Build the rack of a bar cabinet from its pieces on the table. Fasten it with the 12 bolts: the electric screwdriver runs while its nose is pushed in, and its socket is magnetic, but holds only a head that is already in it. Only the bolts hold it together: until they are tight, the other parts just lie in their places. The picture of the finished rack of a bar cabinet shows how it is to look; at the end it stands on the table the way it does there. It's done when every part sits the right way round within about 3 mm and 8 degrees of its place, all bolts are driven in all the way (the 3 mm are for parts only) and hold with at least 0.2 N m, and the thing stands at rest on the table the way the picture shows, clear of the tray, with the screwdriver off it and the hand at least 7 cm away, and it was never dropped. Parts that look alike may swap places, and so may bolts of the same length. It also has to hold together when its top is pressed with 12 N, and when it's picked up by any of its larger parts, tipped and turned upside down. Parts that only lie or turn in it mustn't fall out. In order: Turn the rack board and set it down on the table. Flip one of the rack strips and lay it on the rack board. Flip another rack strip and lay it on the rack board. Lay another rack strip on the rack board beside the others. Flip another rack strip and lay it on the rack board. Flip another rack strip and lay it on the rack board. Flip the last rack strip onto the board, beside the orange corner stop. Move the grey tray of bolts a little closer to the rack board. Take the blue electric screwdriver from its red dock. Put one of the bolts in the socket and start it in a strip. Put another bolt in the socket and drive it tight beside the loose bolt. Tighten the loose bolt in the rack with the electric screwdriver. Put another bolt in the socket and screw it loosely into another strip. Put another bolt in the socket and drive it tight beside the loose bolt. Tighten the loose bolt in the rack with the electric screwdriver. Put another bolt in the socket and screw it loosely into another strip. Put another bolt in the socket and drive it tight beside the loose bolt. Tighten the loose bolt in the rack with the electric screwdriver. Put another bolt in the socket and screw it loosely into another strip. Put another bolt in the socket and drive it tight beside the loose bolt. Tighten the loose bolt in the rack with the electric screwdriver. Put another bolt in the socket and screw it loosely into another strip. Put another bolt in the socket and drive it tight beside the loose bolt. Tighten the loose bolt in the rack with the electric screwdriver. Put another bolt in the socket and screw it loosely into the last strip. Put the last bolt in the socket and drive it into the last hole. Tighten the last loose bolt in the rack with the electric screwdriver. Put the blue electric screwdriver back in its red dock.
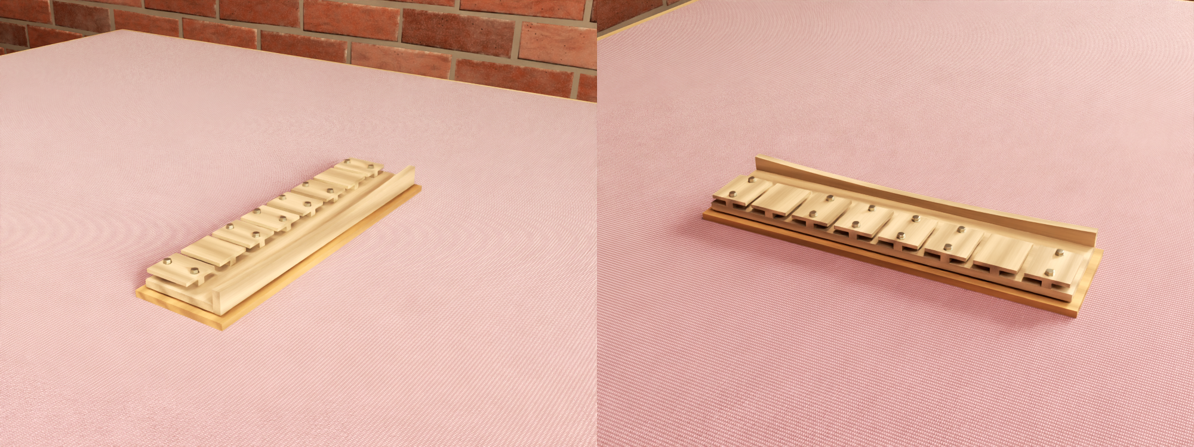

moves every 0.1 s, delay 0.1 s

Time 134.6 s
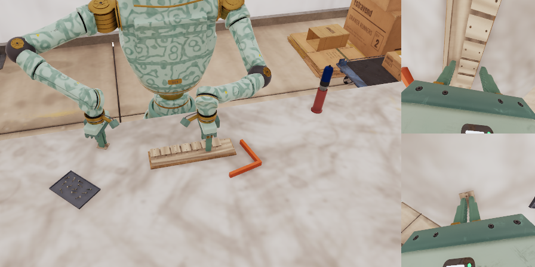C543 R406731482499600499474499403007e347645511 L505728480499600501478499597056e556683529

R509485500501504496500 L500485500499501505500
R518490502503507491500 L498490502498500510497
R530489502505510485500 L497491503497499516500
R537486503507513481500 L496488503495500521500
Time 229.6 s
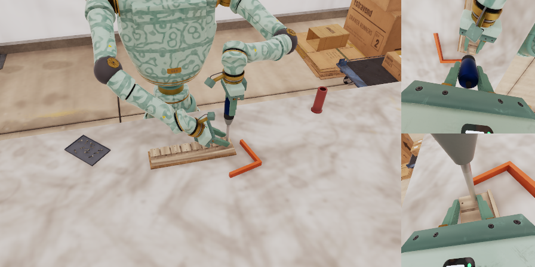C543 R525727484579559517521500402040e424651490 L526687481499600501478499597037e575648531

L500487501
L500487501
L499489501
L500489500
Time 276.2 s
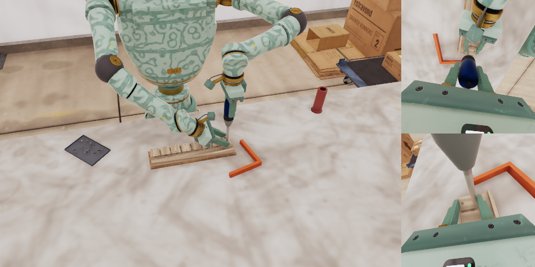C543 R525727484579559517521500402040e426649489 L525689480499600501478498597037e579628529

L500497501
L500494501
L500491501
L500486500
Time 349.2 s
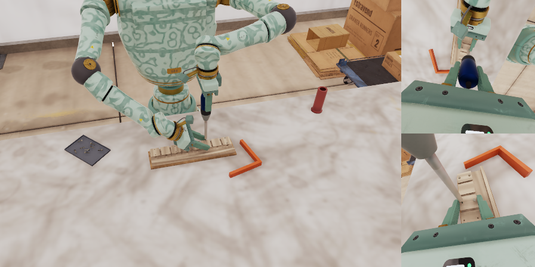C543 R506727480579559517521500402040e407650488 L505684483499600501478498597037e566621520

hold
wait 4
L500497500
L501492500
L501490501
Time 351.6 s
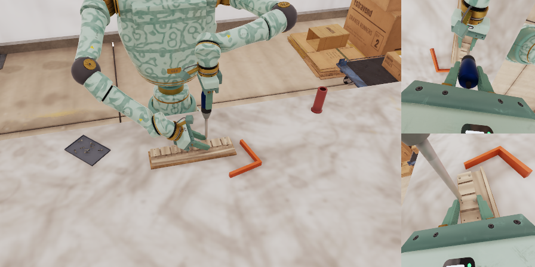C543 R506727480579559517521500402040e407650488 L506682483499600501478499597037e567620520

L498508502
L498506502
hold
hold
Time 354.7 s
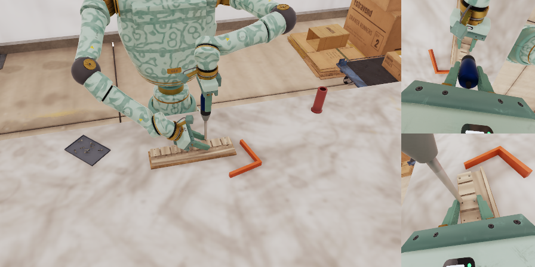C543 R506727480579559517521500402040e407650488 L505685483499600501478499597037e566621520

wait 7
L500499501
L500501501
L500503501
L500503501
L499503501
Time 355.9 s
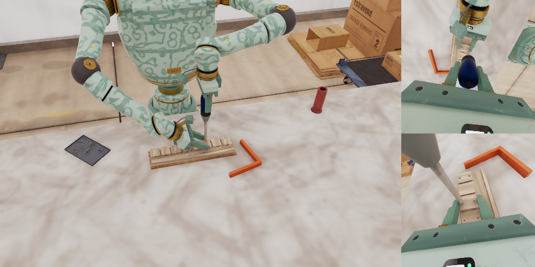C543 R506727480579559517521500402040e407650488 L505686483499600501478499597037e567622520

L499503501
L500503501
R500500500 L500503500
hold
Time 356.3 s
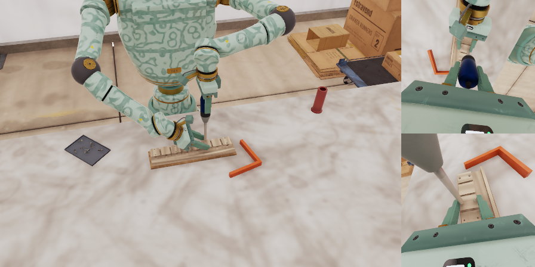C543 R506727480579559517521500402040e407650488 L505687483499600501478499597037e566623520

L500502501
hold
L501503501
hold
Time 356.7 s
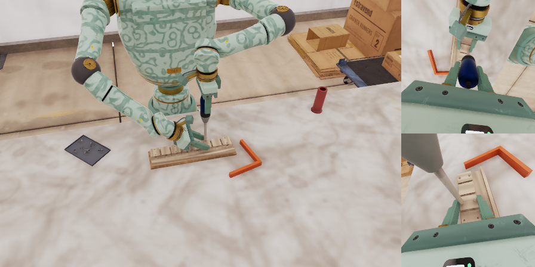C543 R506727480579559517521500402040e407650488 L505687483499600501478499597037e566623520

hold
hold
hold
L500503500
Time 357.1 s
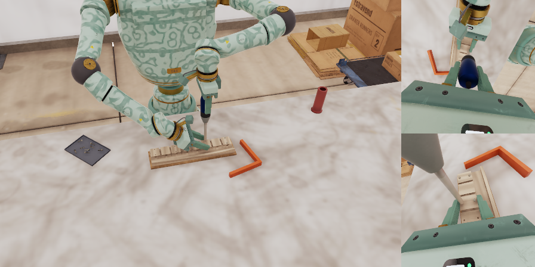C543 R506727480579559517521500402040e407650488 L505687483499600501478499597037e566623520

hold
hold
hold
hold
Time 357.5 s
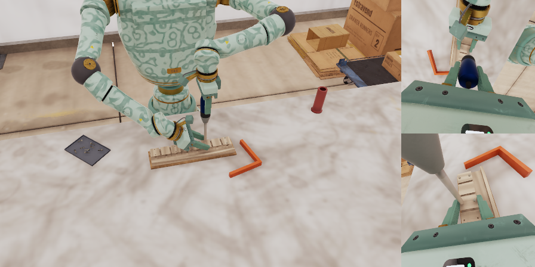C543 R506727480579559517521500402040e407650488 L505687483499600501478499597037e566623520

hold
hold
hold
hold
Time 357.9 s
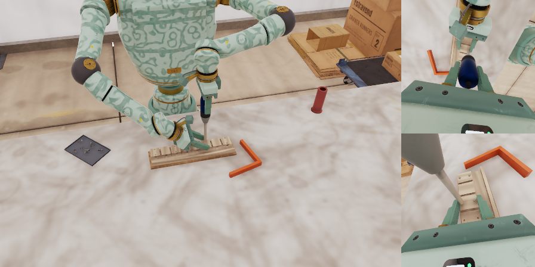C543 R506727480579559517521500402040e407650488 L505687483499600501478499597037e566623520

L500503501
hold
L501503501
hold
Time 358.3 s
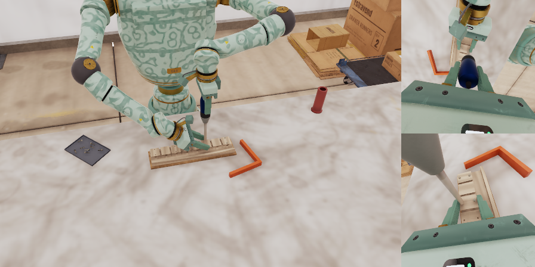C543 R506727480579559517521500402040e407650488 L505687483499600501478499597037e566623520

L500503501
L500504501
hold
hold
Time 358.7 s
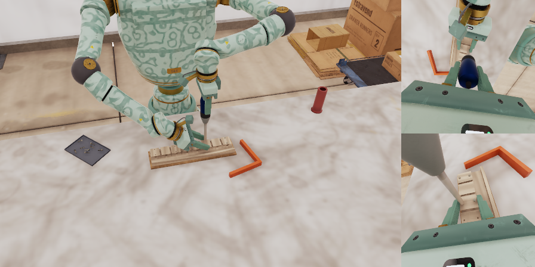C543 R506727480579559517521500402040e407650488 L505688483499600501478499597037e566623520

hold
hold
L500503500
L500504500
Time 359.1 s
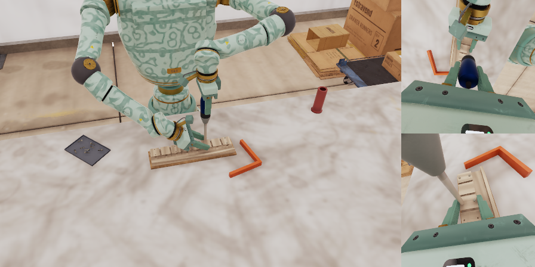C543 R506727480579559517521500402040e407650488 L505688483499600501478499597037e566624520

hold
hold
hold
hold
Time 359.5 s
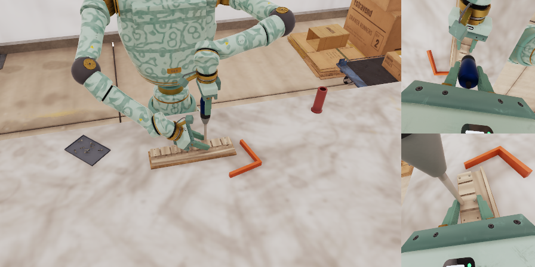C543 R506727480579559517521500402040e407650488 L505688483499600501478499597037e566624520

L501504501
hold
hold
hold
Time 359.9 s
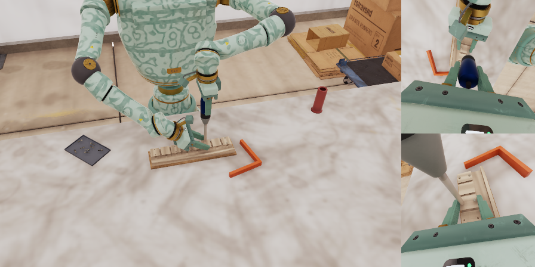C543 R506727480579559517521500402040e407650488 L505688483499600501478499597037e566624520

hold
hold
L500504501
hold
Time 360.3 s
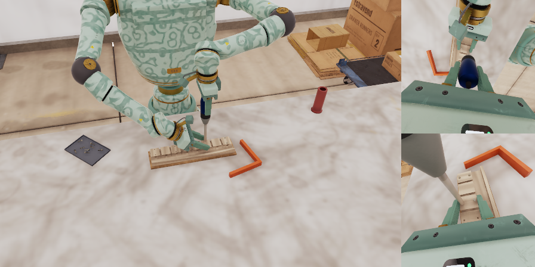C543 R506727480579559517521500402040e407650488 L505689483499600501478499597037e566624520

hold
hold
hold
hold
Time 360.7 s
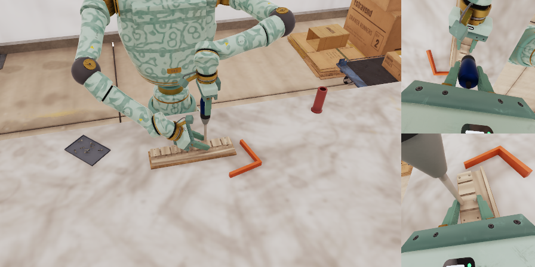C543 R506727480579559517521499402040e407651488 L505689483499600501477499597037e566624520

hold
hold
hold
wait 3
Le499490499
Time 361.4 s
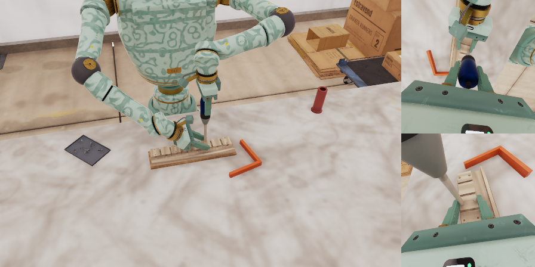C543 R506727480579559517521500402040e407650488 L505689483499600501478499597037e566624520

hold
hold
hold
hold
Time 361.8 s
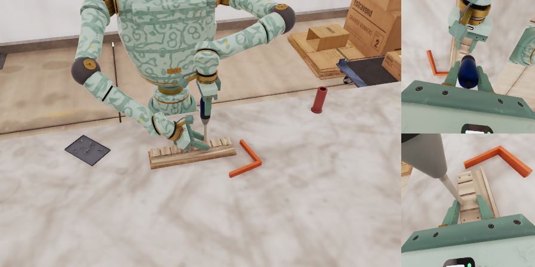C543 R506727480579559517521500402040e407650488 L505689483499600501478499597037e566621519

hold
L501500501
L501496501
L501492500
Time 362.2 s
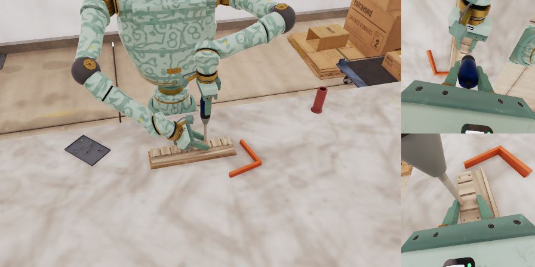C543 R506727480579559517521500402040e407650488 L505688483499600501478499597037e566621519

L501491498
L501490493
R499500501 L502494487
L503498485
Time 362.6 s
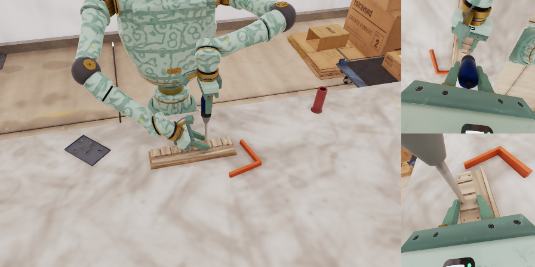C543 R506727480579559517521500402040e407650488 L505685481499600501478499597037e566619519

L503499486
L502499491
hold
hold
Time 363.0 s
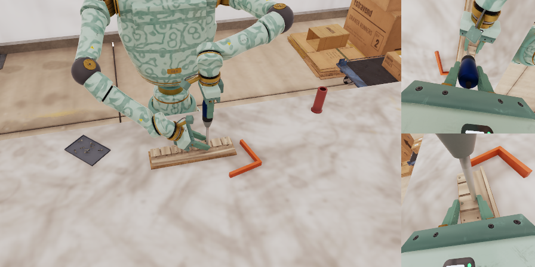C543 R506727480579559517521500402040e407650488 L507686476499600501478498597037e564620518

L500498501
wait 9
L500500501
L500501501
L501502501
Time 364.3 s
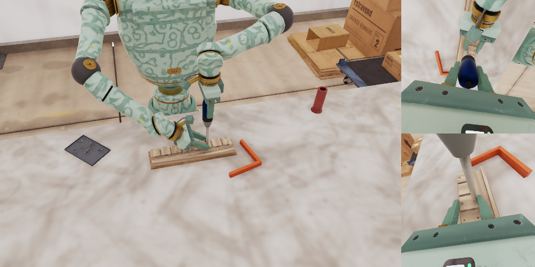C543 R506727480579559517521500402040e407650488 L507686476499600501478499597037e564620518

L500503501
L500504501
hold
hold
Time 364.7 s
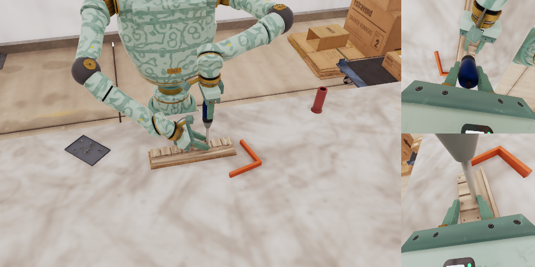C543 R506727480579559517521500402040e407650488 L507687476499600501478499597037e564621518

hold
hold
L501503500
hold
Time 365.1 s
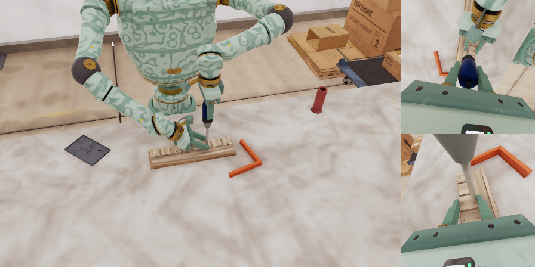C543 R506727480579559517521500402040e407650488 L507687476499600502478498597037e564621518

hold
hold
L500502500
hold
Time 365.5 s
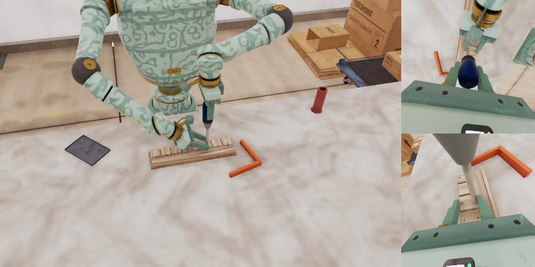C543 R506727480579559517521500402040e407650488 L507687476499600502478498597037e564621518

L500502501
hold
hold
hold
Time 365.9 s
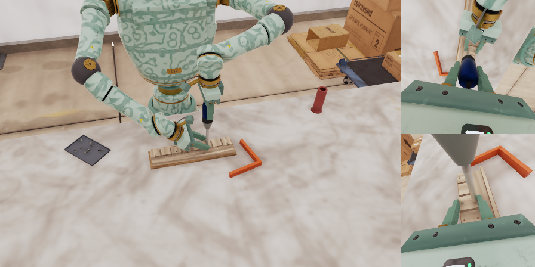C543 R506727480579559517521500402040e407650488 L507687476499600501478498597037e564621518

hold
L500502500
L500503500
hold
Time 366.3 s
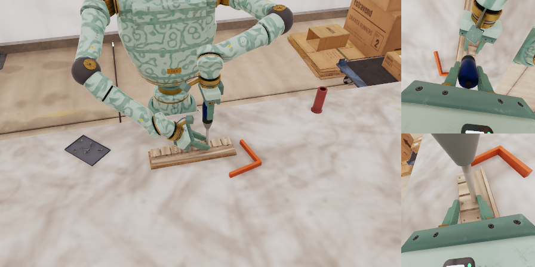C543 R506727480579560517521500402040e407650488 L507688476499600502478498597037e564621518

hold
L500503501
hold
L501503500
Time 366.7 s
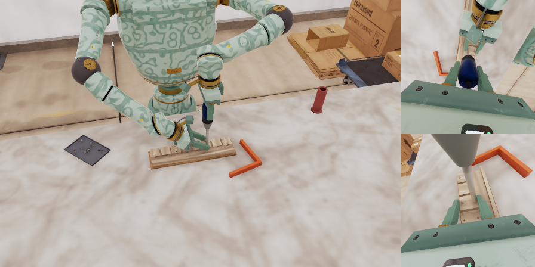C543 R506727480579560517521500402040e407650488 L507688476499600502478498597037e564622518

L501503500
hold
L500503501
hold
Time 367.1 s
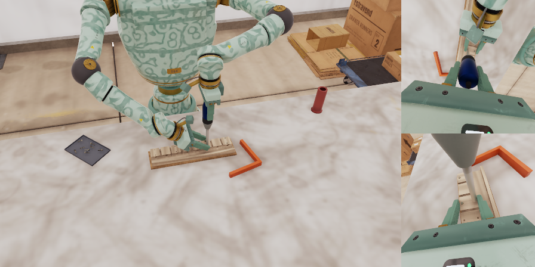C543 R506727480579559517521500402040e407650488 L507688476499600502478498597037e564622518

hold
L500503500
L500504500
hold
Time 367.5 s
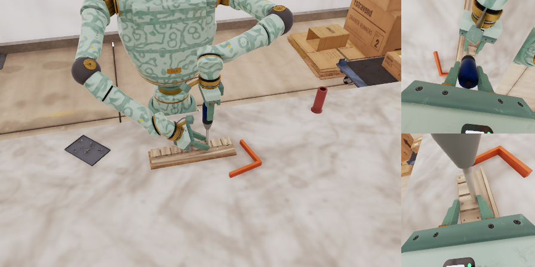C543 R506727480579559517521500402040e407650488 L507688476499600502478498597037e564622518

hold
hold
hold
hold
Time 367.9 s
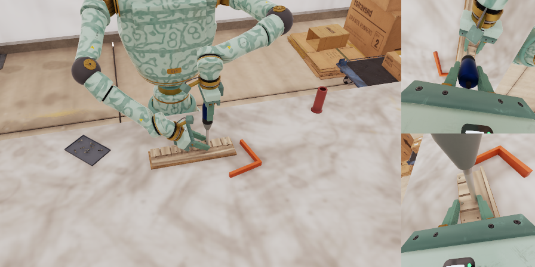C543 R506727480579560517521500402040e407650488 L507688476499600502478498597037e564622518

hold
L500503501
hold
hold
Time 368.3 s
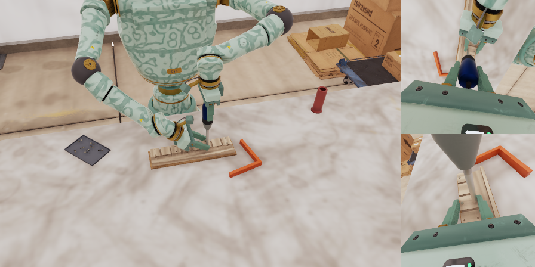C543 R506727480579560517521500402040e407650488 L507689476499600502478498597037e564622518

L501503500
hold
hold
Le500507501
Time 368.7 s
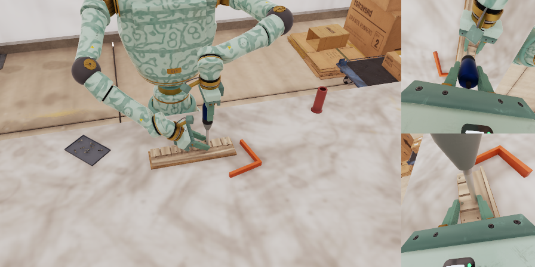C543 R506727480578560517521500402040e407650488 L507689476499600502477498597037e564622518

L500502501
L500498500
L500494500
L500491500
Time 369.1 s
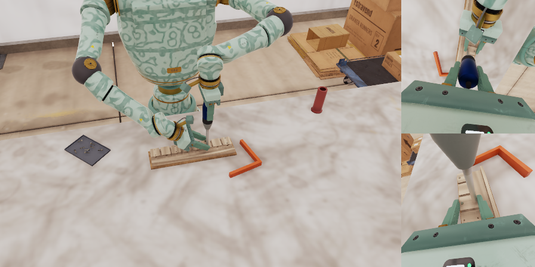C543 R506727480579560517521500402040e407650488 L507688476499600502478498597037e564623519

L500488501
L500485501
L500485501
L500484500
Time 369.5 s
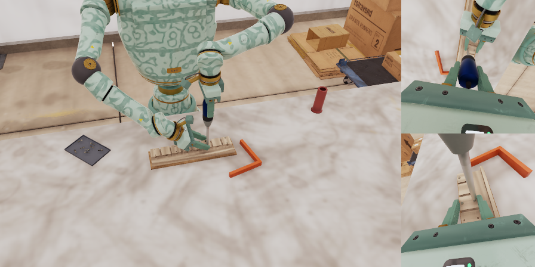C543 R506727480579559517521500402040e407650488 L507685476499600501478499597037e564620519

R500499501500500500514 L500485500
L499491501
hold
R499500500
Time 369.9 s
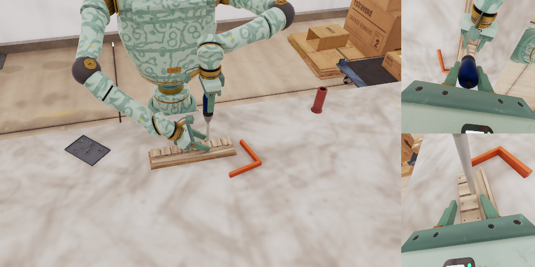C543 R506727480579559517521500402054e407650488 L507679476499600501478499597037e564617519

hold
hold
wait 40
R500498501
R497494500
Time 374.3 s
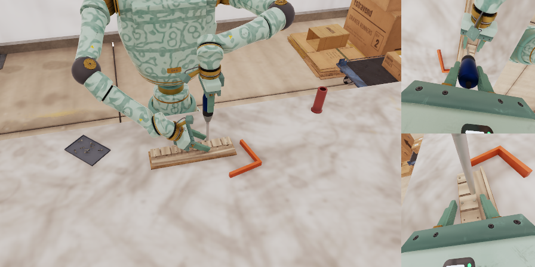C543 R506727480579559517521500402054e407650488 L507679476499600501478499597037e564617519

R493489498
R486487497
R479485496
R470480494
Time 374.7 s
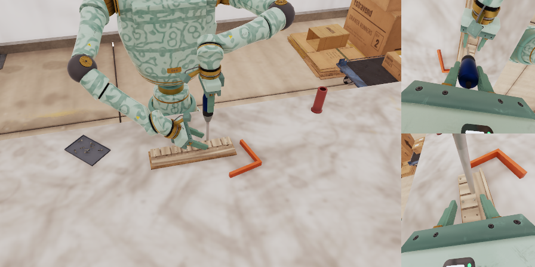C543 R503723479579559517521500402054e404647487 L507679476499600501478499597037e564617519

R462476493500499500460
R456477494500499500460
R455482495500500500470e461481506
R454484496
